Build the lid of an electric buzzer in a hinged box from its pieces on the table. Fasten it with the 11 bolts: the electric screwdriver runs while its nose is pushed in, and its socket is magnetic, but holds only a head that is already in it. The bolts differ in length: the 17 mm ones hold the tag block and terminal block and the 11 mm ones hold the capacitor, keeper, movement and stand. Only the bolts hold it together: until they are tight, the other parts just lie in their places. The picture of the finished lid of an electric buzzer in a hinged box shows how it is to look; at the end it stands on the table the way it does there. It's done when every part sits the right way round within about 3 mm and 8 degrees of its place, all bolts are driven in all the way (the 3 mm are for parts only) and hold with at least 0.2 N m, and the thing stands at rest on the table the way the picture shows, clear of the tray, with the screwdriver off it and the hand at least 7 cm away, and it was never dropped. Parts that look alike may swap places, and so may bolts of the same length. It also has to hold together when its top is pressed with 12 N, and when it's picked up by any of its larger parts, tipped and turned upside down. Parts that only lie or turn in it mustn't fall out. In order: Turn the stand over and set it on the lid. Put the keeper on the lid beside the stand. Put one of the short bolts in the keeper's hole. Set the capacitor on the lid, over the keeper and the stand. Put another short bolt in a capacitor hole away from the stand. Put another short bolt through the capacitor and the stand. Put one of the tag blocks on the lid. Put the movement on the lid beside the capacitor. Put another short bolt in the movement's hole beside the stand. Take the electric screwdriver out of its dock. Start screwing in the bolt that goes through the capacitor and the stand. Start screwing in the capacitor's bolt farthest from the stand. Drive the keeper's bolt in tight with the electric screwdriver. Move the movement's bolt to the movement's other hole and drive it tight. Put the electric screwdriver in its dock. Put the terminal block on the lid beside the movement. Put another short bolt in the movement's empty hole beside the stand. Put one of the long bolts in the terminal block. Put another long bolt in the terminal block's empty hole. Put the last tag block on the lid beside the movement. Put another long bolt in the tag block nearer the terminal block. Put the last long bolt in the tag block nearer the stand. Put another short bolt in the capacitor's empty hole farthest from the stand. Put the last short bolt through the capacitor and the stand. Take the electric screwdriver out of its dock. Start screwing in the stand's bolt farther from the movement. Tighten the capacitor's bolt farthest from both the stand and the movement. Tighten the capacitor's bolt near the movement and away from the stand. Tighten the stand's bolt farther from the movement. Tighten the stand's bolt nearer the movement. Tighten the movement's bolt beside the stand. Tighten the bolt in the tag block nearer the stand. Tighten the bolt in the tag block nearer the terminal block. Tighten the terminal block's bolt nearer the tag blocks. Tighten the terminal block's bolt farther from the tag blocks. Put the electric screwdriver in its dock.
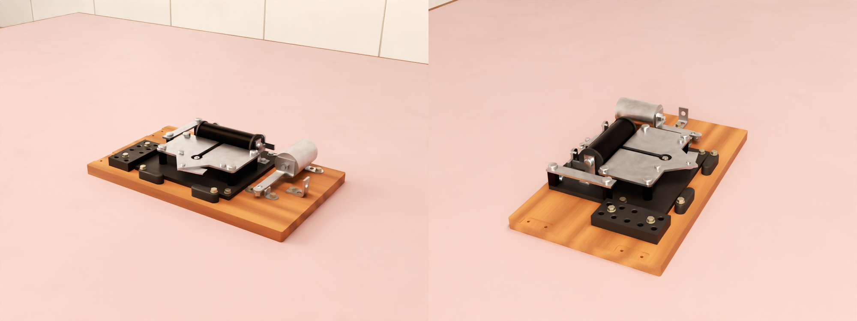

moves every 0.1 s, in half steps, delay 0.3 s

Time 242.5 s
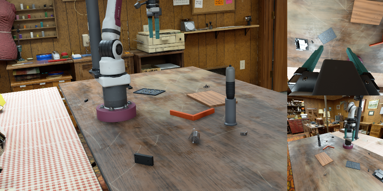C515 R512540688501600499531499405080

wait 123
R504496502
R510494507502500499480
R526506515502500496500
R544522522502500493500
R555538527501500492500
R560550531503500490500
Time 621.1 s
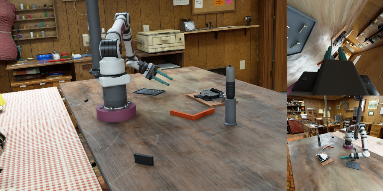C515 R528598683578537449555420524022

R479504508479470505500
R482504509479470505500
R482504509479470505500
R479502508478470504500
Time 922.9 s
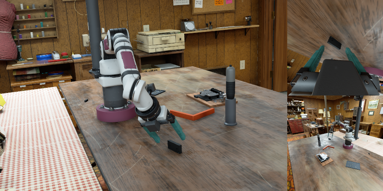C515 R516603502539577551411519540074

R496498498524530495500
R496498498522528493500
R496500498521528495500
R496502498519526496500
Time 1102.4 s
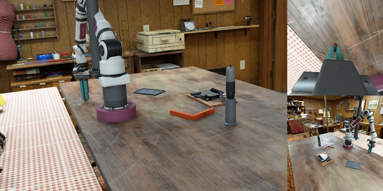C515 R419610676501600500595499470009

R560472521500492500500
R575472524499490498500
R587476523500490497500
R593478518500488497500
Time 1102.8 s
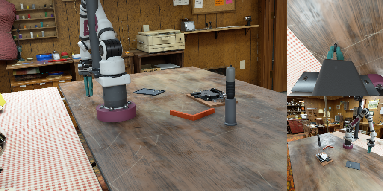C515 R426605678500600500596500472009

R597478513500488497500
R597480511500488497500
R596482509500488497500
R595482504500488497500
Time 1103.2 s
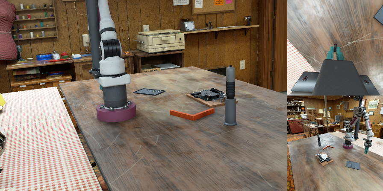C515 R445600683500600500598500480009

R598484502499488496500
R600486501499488496500
R599486497500488497500
R598486488500488497500
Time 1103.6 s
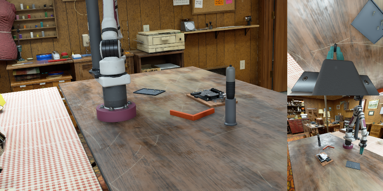C515 R465596684499600501599501489009

R596486482499488496500
R594486476499488496500
R591486472499490496500
R589488469499490496500
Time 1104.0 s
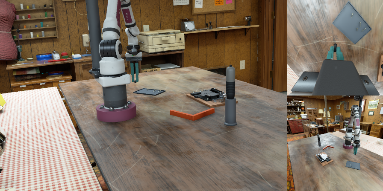C515 R486593682499600501600501498009

R590488466499488496500
R589488462499488498500
R591490458499490498500
R590492454499490496500
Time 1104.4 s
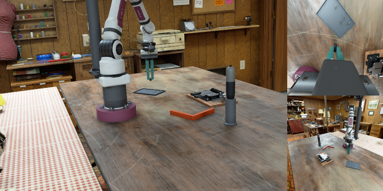C515 R506590676500600501600500506009

R586492449499488496500
R581492445498488497500
R579492442498490497500
R577494439498490497500
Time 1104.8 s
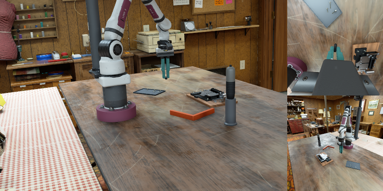C515 R522588668500600502599500513009

R573496434498490497500
R569496432499490498500
R566496431499492498500
R565502433498492497500
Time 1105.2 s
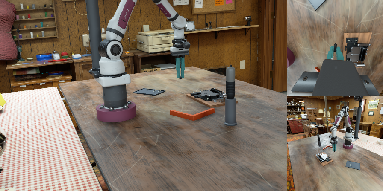C515 R541587654500600501597500522009

R552506439498492497500
R540506450499494498500
R527508465499496498500
R516510481
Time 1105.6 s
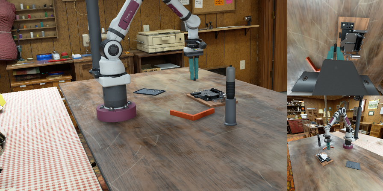C515 R555586639500600502596499529009

R508508491
hold
hold
hold
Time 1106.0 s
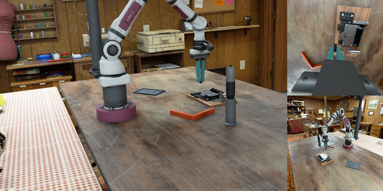C515 R560588633500600501595499531009

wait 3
R500504500
R500512500
R503534500500498500500
R506560501
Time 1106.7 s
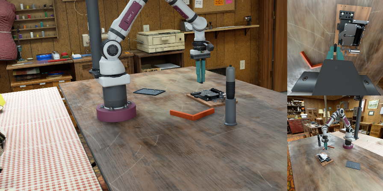C515 R560588633501600501595499531009

R510570503500498500500
R510568503
R510552503
R507532502500498497500
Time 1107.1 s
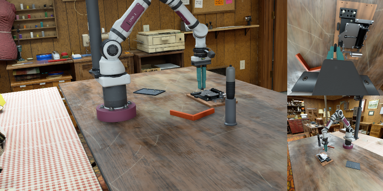C515 R561598633501600501595499532009

R504514502
R500504500500500500500
hold
R500500500
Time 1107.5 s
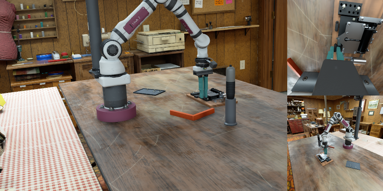C515 R563607634501600501594499533009

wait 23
R498504501
R497506502
R497508502
R497508502
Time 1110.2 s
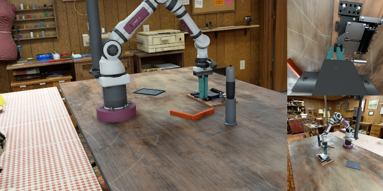C515 R563608634501600501594499533009

R498506501
R498506501
hold
hold
